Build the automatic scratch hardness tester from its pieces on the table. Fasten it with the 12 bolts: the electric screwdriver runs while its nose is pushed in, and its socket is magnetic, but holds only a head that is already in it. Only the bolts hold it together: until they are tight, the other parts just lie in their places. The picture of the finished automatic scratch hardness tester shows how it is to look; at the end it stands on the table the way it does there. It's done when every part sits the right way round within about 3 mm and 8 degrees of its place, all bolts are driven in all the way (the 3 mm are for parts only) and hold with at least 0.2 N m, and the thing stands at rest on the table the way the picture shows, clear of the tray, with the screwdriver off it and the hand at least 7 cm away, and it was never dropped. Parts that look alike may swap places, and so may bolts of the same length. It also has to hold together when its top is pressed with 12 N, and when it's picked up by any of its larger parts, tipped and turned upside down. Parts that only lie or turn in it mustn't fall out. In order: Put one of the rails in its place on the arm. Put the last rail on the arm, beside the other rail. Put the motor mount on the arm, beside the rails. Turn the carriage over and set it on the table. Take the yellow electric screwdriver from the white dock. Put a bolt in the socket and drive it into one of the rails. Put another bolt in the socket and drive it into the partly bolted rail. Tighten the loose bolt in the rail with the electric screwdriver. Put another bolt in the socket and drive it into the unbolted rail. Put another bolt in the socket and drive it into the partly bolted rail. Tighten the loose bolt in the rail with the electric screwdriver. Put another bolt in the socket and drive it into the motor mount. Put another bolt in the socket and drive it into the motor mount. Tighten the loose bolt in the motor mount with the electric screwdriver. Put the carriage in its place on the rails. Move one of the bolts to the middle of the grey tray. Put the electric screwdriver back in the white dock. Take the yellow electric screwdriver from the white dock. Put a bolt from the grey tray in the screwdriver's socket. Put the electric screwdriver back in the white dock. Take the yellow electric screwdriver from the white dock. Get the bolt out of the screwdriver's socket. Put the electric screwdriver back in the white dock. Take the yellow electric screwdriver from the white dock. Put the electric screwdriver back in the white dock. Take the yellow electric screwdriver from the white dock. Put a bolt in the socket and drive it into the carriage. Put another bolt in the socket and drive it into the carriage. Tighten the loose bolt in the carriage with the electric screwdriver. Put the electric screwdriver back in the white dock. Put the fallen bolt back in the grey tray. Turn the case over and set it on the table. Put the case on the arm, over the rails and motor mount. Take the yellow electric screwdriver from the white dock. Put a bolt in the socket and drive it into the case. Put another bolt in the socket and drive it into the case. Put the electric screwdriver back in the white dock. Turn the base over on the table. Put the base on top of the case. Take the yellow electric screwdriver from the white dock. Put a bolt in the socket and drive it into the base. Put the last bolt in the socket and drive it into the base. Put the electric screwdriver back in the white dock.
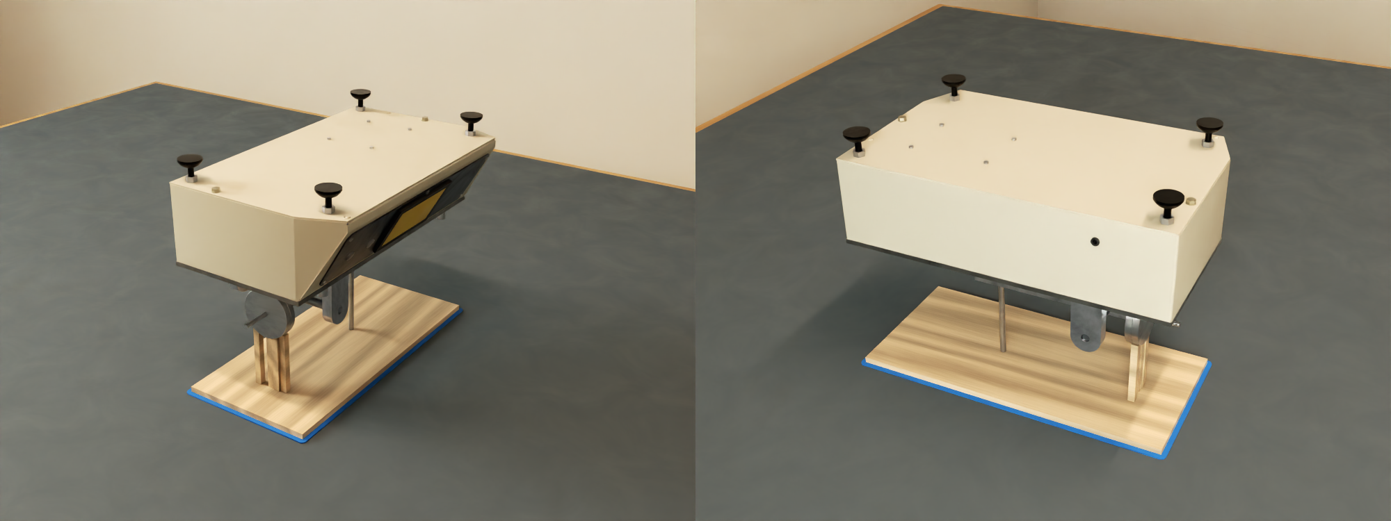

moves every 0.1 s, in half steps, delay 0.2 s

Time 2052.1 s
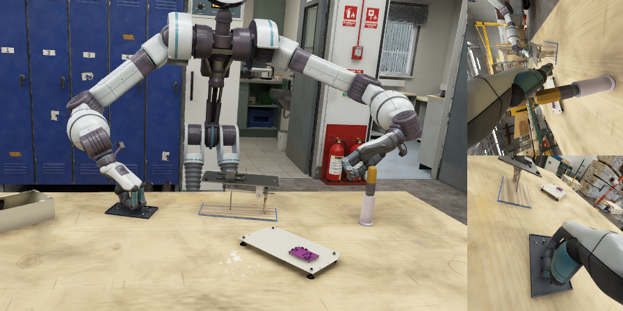C514 R420627574507599510582500443000t524549633i528565635m509555583e347561682 L610584566482559421596494474000t583383598i533399630m507395637e641524706

L486496540
L491496523
L496500509
hold
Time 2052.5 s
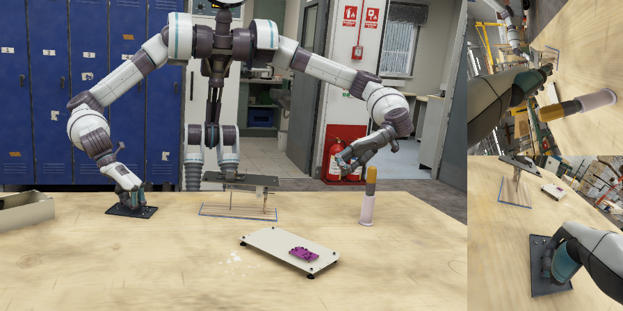C514 R420627574507599510582500443000t524549633i528565635m509555583e347561682 L607583575482559421596494474000t583383598i533399630m507395637e644522716

hold
hold
hold
hold
hold
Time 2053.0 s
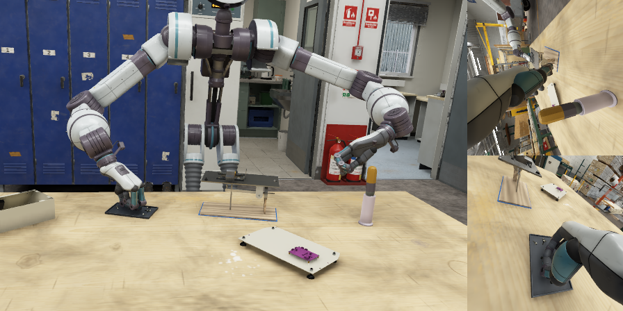C514 R420627574507599510582500443000t524549633i528565635m509555583e347561682 L607583575482559421596494474000t583383598i533399630m507395637e645521717

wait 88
L502496500500500502500
L504484501497500504500
L512472502490500508500
L524460505480500517500e499524528
L533464506473502521500e490548533
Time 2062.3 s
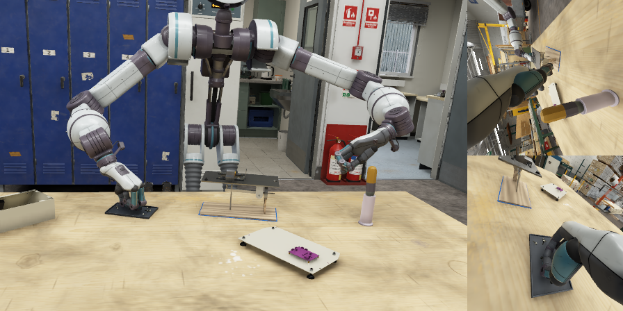C514 R420627574507599510582500443000t524549633i528565635m509555583e347561682 L607581575481557420596496474000t583383598i533399630m507395637e645521717

L533490506473502523500e481564525
L526526503478500520500e473574513
L513558498486500511500e465582503
L503568496e462576497
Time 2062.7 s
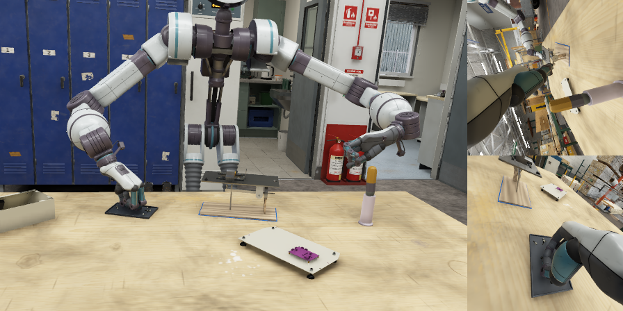C514 R420627574507599510582500443000t524549633i528565635m509555583e347561682 L613575576473540412596506473000t583383598i533399630m507395637e643529723

L498556498e466562497
L500536500
L500518502
hold
